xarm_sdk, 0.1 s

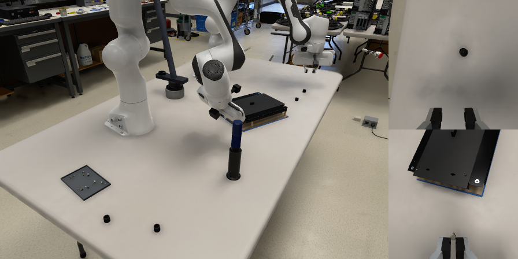R 403 -222 859, -12 54 -83, 96 -15 -24, 6. L 571 483 862, 0 0 -100, -93 -37 0, 29. Camera 842 -1113 1375, -47 72 -51, 84 54 -1
right.set_servo_cartesian([402.6, -221.9, 858.7, -164.0, -30.3, 72.9])
right.set_gripper_position(66)
left.set_servo_cartesian([571.4, 483.0, 862.3, -179.8, -0.2, -68.1])
left.set_gripper_position(305)

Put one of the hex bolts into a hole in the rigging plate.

right.set_servo_cartesian([420.0, -170.1, 859.7, -172.4, -33.0, 84.8])
right.set_gripper_position(3)
left.set_servo_cartesian([571.5, 482.7, 862.2, -179.9, -0.2, -68.1])
